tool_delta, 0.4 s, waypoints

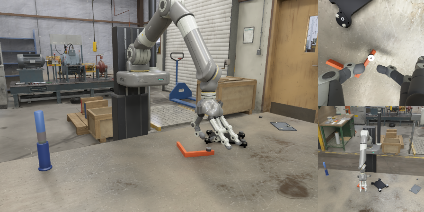R 207 353 922, 3 100 -3, 65 -5 -76, 28, tips 0 -27 158, 30 124 158, 0 24 160, -30 122 159. Base. Camera 426, 0 22 98, 100 0 0

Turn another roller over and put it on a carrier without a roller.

R508501542500500500499t500500500i500501499m500500500r500504497 B500500500
